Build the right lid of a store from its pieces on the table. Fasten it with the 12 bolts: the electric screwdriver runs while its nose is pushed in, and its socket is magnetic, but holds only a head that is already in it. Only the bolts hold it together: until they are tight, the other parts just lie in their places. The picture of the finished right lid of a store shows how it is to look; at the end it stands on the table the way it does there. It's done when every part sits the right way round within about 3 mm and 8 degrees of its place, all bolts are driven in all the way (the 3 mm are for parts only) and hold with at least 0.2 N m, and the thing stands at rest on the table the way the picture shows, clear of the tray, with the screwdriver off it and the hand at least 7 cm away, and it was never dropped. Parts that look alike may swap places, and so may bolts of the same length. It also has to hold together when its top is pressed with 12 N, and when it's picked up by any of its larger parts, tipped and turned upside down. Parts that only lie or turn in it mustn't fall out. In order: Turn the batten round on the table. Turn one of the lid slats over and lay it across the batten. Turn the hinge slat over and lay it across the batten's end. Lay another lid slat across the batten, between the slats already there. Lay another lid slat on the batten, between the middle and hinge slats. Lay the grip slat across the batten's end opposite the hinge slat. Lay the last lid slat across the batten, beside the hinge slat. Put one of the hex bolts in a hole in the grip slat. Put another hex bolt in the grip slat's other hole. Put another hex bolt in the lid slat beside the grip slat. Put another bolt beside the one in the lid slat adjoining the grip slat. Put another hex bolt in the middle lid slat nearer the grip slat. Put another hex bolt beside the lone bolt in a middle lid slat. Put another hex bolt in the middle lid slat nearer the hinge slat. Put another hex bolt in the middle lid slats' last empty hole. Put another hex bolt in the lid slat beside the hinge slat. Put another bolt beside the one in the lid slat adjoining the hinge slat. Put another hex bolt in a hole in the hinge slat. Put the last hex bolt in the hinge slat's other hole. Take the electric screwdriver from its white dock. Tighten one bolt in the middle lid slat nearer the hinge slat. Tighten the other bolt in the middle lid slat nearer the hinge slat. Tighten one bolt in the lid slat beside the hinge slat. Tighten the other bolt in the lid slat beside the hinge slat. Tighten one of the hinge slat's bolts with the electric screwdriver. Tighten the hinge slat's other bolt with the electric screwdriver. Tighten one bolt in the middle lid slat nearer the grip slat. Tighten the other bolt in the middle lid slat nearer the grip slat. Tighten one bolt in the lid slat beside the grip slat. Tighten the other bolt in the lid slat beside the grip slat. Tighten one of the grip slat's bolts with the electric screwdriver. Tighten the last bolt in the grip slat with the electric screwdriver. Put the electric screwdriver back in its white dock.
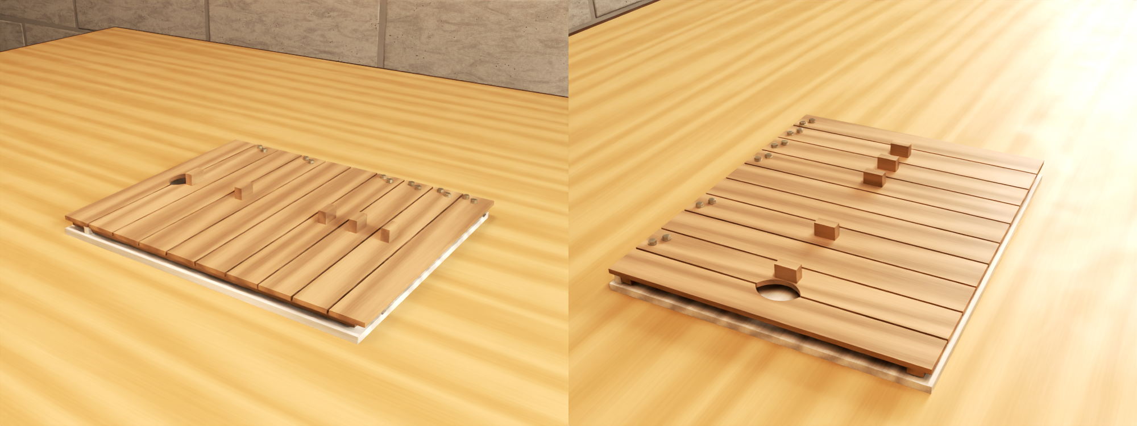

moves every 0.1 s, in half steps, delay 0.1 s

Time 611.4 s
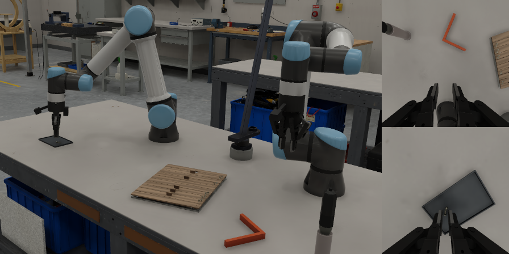C517 R352661742494600500479499598011 L578608569500600498425501566028

R519522505
R522526504500502500500
R518524503
R510518503
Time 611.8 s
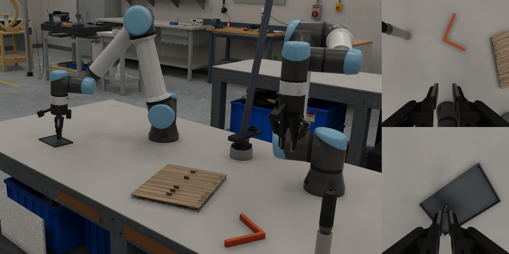C517 R355666743494600500480499598011 L578608569500600498425501566028

R502512501
R500510500
hold
hold
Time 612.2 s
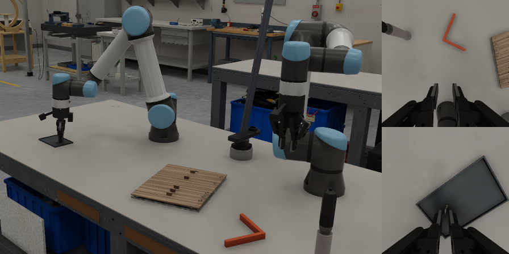C517 R356669743494600500480499598011 L578608569500600498425501566028

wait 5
R500502500500500500489
hold
hold
hold
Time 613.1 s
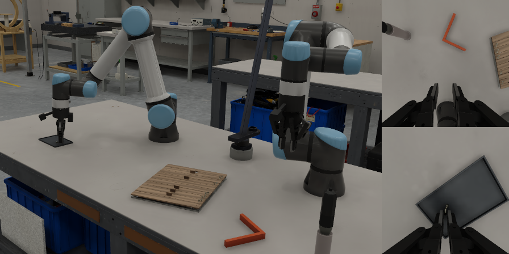C517 R356669743494600500480499598006 L578608569500600498425501566028

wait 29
R500502500500500500514
R500502500500500500505
hold
hold
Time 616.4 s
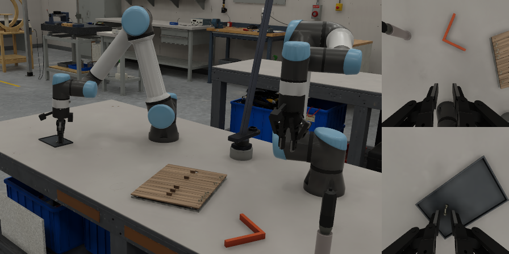C517 R356668743494600500480499598010 L578608569500600498425501566028

R500502500
R500494500
R496482499
R488468497
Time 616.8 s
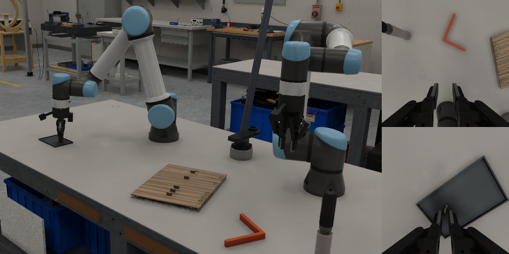C517 R356668743494600500480499598011 L578608569500600498425501566028

R483466495
R479470494
R483484495
R488498497
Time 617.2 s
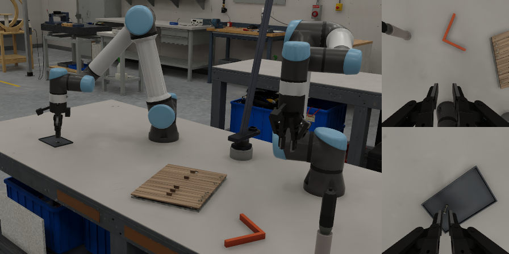C517 R352661742494600500480499598011 L578608569500600498425501566028

hold
hold
hold
hold
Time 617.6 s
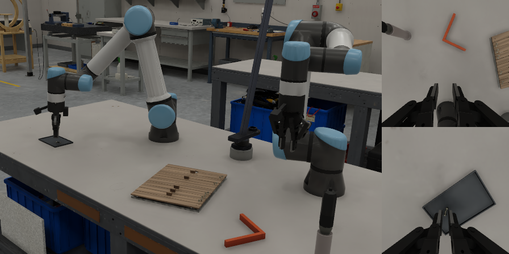C517 R352662742494600500480499598011 L578608569500600498425501566028

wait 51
R502502501
R508508502500504500500
R514514504500508500500
R522522504500510500500
R524524504500512500500
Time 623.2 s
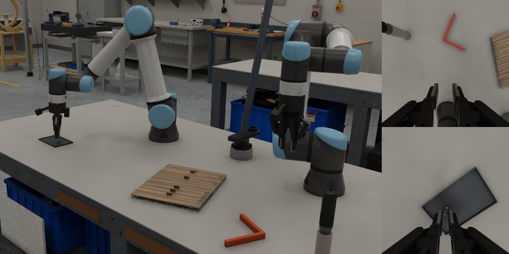C517 R354664742494600500484499599011 L578608569500600498425501566028

R518520503500508500500
R508512502
R502508501
R500506500
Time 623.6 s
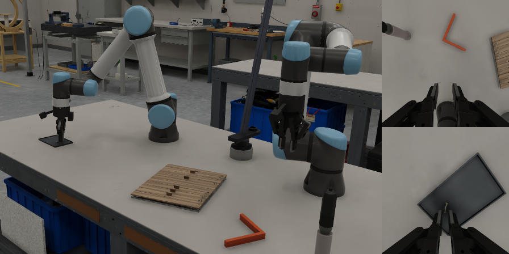C517 R357667743494600500488499599011 L578608569500600498425501566028

R500508500
R500508500
R500506500
hold
